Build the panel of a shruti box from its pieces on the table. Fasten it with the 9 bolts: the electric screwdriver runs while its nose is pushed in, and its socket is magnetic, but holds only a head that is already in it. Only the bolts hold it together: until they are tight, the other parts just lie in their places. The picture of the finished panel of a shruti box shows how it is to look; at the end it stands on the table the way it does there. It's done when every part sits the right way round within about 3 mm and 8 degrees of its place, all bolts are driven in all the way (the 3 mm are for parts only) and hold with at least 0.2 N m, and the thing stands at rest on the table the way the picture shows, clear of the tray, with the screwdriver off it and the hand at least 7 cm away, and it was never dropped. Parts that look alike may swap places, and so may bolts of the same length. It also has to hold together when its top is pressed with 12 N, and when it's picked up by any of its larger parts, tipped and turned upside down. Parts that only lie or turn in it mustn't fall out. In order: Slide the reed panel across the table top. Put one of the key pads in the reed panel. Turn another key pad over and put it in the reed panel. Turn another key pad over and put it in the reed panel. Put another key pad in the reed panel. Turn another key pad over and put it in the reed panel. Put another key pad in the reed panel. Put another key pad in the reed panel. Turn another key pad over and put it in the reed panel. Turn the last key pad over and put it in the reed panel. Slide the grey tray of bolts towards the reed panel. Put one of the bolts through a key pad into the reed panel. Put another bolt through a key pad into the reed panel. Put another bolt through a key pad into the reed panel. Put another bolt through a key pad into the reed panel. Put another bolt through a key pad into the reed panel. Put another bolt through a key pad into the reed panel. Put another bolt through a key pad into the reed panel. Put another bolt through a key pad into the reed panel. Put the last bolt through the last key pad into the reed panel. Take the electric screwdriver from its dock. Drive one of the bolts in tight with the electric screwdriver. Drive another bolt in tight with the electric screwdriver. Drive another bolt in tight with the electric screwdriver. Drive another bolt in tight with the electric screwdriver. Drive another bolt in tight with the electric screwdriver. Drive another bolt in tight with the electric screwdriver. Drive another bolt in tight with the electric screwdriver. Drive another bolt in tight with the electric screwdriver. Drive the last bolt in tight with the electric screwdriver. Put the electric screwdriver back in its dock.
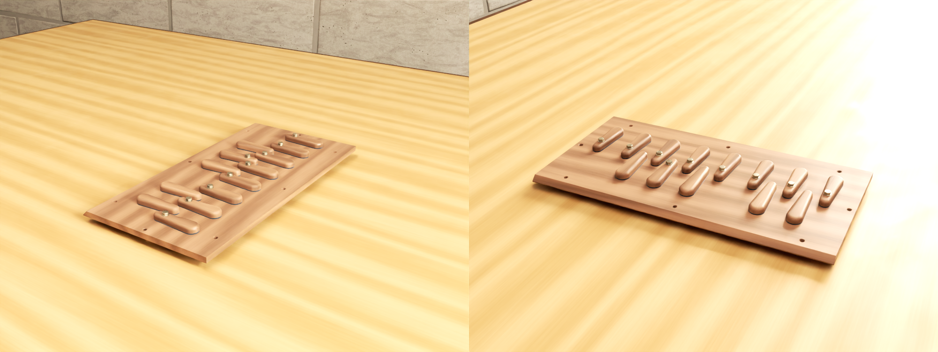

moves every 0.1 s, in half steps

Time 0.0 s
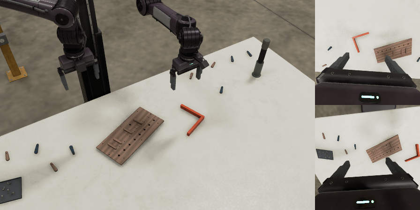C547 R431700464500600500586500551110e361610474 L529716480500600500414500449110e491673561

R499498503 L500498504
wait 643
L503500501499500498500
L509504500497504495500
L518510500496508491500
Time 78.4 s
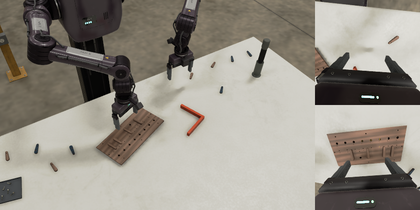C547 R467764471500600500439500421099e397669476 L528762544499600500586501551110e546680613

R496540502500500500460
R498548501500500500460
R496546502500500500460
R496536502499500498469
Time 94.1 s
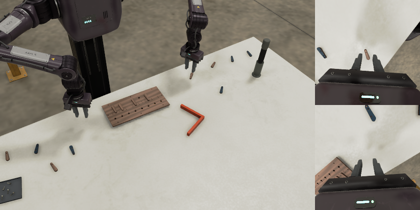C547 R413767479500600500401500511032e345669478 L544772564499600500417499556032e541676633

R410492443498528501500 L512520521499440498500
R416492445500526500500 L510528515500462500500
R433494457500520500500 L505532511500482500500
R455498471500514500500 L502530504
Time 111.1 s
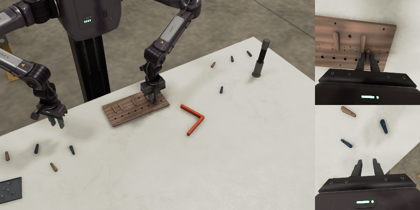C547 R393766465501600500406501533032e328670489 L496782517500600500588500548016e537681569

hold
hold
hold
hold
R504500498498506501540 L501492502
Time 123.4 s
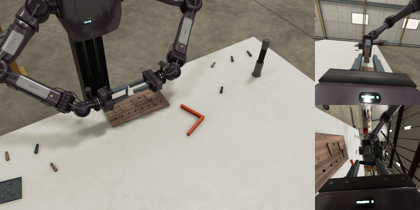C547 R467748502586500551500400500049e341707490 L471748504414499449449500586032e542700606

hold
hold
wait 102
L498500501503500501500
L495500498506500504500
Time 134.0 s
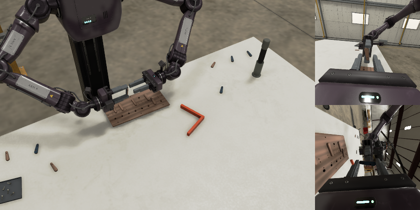C547 R467748502586500551500400500049e341707490 L471748504414499449449499586032e542700606

L491500495510502506500
L486500494519502511500
L484500490521500512500
L485498492516500510500
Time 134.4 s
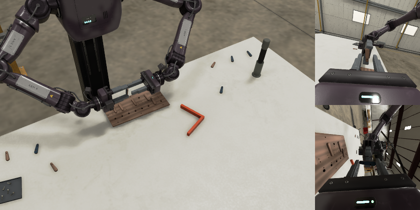C547 R467748502586500551500400500049e341707490 L469748502414499449450485585032e541702604

L486498494509500505500
L486498494
L488498494
L493500499500500500500
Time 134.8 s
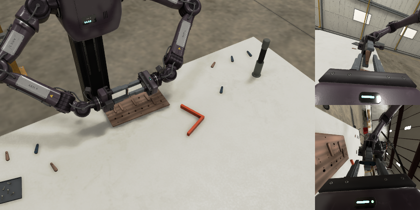C547 R467748502586500551500400500049e341707490 L466748500414499449450481585032e540703603

L498500501e500496491
hold
L498498501500500500468
hold
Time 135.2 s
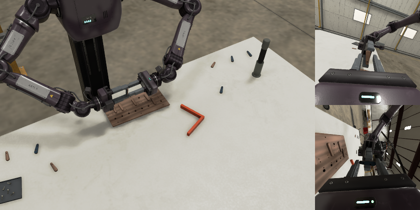C547 R467748502586500551500400500049e341707490 L466748500414499449450480585032e540703602

hold
hold
hold
hold
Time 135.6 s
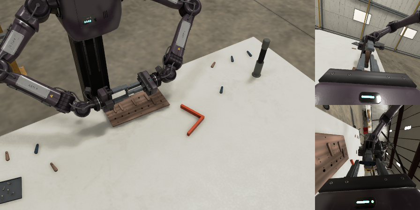C547 R467748502586500551500400500049e341707490 L465748500414499449451480585014e540703602

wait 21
R499498503500500500519
hold
hold
hold
hold
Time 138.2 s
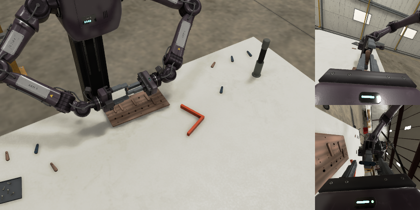C547 R467748502586500551500400500068e341707490 L466748500414499449450480585013e540703602

hold
R496500500 L502498504
R486500494 L511498508
R472500484 L520502515504500498500
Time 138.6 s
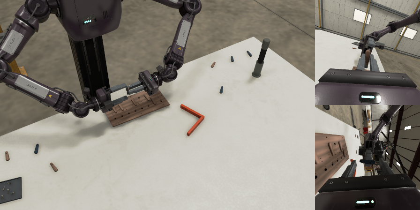C547 R466748501586500551500400500068e340706490 L467748501414499449450480585013e541702602

R451502472495500503500 L527512518519500493500
R430504465485500505500 L527522518538498486500
R419514461460496513500 L518528514557492479500
R416522460434492521500 L510534511569488473500
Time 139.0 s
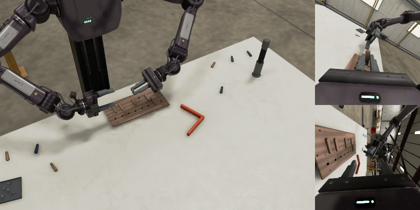C547 R450751492585518550508403522068e332697491 L472753504418527450443459572013e543696606

R413526458421484525500 L509536509575482471500
R412528460421478529500 L511536508574476469500
R412528460424472530500 L511536508570472466500e504476445
R409528459427466533500 L511536508565466464500
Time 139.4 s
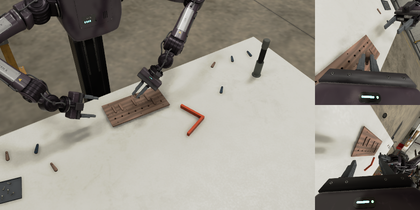C547 R430757483568562540516435574068e324683493 L474762506438569463421446530013e545689599

R407528458431460536500 L512534507561460461500
R406526457436454538500 L513532509559458461500
R407522458440450542500e512482488 L514532511553454459500e469484386
R407520458446448544500 L514530511547452455500
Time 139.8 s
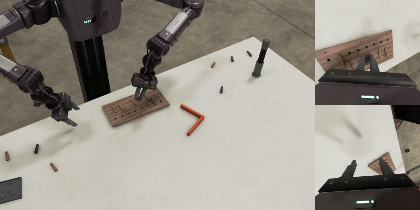C547 R409762473534592520497479598068e323678494 L478769507473595484406470481013e541687579

R409518459453446545500 L512524512540452454500
R418516464462450545500 L510524511531458458500e438478390
R440508471473462535500e520498481 L506530508518474473500
R461504483483476524500 L503534505508488489500
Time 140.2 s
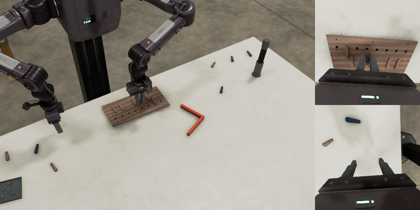C547 R393766465504600502468499595068e325677491 L480776509501600500411501454013e530683558

R484500494491488513500 L501534506
L501530506
L501516502
hold
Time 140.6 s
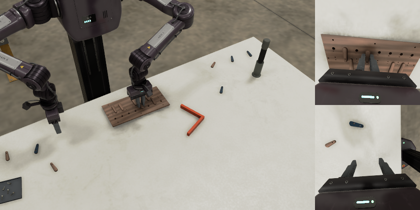C547 R392766465500600500465500594068e326677490 L480781509501600500411501453013e529686557

hold
hold
hold
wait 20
L501500502500502500500
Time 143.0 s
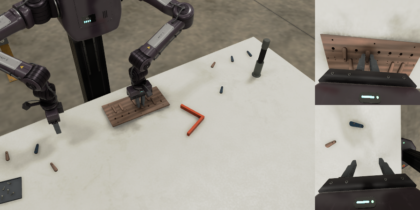C547 R392766465500600500465500594068e326677490 L480781509500600500411501454013e529686557

L501502502
L501504502
hold
L502502504
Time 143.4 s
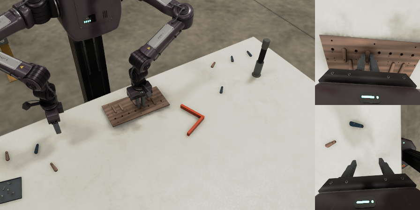C547 R392766465500600500465500594068e326677490 L480782509501600501411501454013e528686557

L501504502
hold
L499500503
hold
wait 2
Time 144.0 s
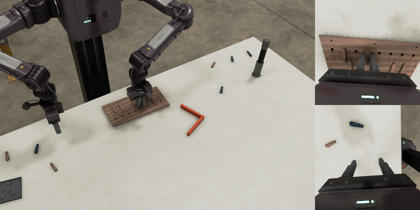C547 R392766465500600500465500594068e326677490 L480782509501600501411501454013e528687557

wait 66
L501500502500500500514
L501500502500500500508
hold
hold
hold
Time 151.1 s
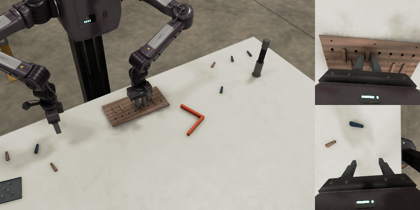C547 R392766465500600500465500594068e326677490 L480782509501600501411501454021e528687557

hold
R497500499500502500504 L501494502
R487502491500506500500 L501482502
R468506480500510500500 L508464507500506500500
R448514465499516498500 L526448521500518500500e525454519
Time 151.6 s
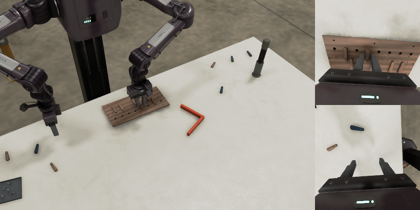C547 R388767462500600500469500595072e325677491 L481778509501600501410501456021e529685558

R431518453499522498500 L547446537500532500500e537436535
R423520446500526500500e485498514 L567464552500548500500
R430522447498524501500 L581484561501556502500
R450532462498518501500 L586490563501558502500
